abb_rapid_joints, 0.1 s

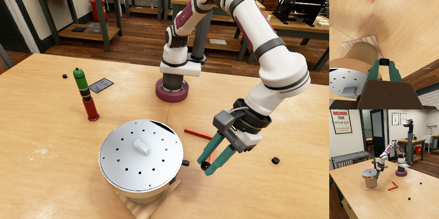R joints -23 43 69 -46 79 -113, 501 121 186, 19 -31 -93, 84 54 -1, 21. Camera 715 33 552, -72 -6 -69, -13 99 5
MoveAbsJ [-23.4,42.9,69.1,-45.9,79.4,-113.0], vmax, fine, tool0;
g_MoveTo 21.1;

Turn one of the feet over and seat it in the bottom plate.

MoveAbsJ [-23.9,42.5,69.2,-57.8,81.3,-108.4], vmax, fine, tool0;
g_MoveTo 0.0;
